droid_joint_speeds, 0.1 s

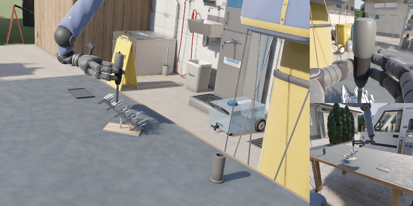R joints 81 44 -137 67 -55 96 72, 614 -371 244, -50 86 -10, 87 50 -1, 25, tips 0 -23 176, 15 24 178, -15 24 177. Torso joints 942. Base. Camera 1359 998 657, -54 -78 -32, -84 54 8

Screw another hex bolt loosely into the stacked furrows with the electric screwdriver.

[-0.01, -0.02, -0.02, -0.03, 0.02, 0.02, 0.00, 0.93, 0.000, 0.000, 0.000, 0.000, 0.000, 0.000, 0.000, 0.000, 0.000, 0.000, 0.000, 0.000, 0.00]
